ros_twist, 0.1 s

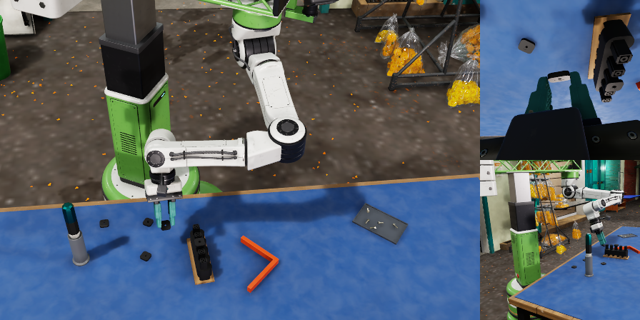R 260 -485 121, 18 -33 -93, 80 60 -6, 27. Base. Camera 751 -1339 1275, -23 69 -68, 93 36 5

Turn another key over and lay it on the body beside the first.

twist: {linear: {x: 0.142, y: 0.039, z: 0.020}, angular: {x: -0.63, y: -0.75, z: -0.13}}
gripper: {position: 0.017}
cmd_vel: {linear: {x: 0.000, y: 0.000}, angular: {z: 0.00}}
